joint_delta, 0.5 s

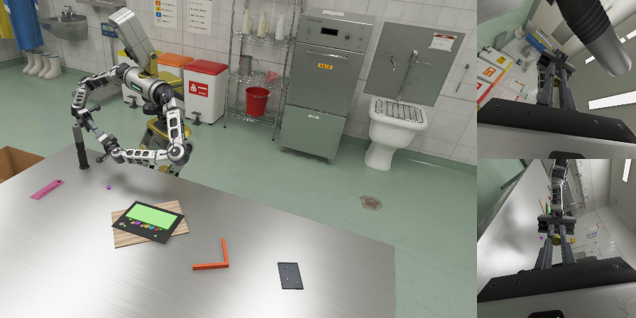R joints 45 57 -70 119 -36 31 15, 342 -20 173, 0 99 -14, 20 14 97, 17. L joints 34 50 -65 111 -15 38 5, 344 9 168, 0 -99 14, 48 12 87, 13. Torso joints 362. Base. Camera 902 1476 986, -62 -57 -53, -71 70 9

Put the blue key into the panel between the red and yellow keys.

R500500500500500501500492 L499503501501501501499513 B500500500
